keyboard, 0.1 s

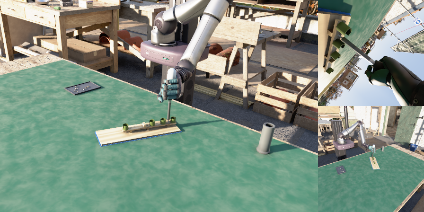R 10 448 995, -86 4 -50, 50 8 -86, 0, tips 36 65 102, 20 38 69, 5 36 69, -9 31 65, -22 30 62. Base. Camera 604, 2 44 90, 100 -5 0

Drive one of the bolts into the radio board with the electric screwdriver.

> middle 0 0 -1
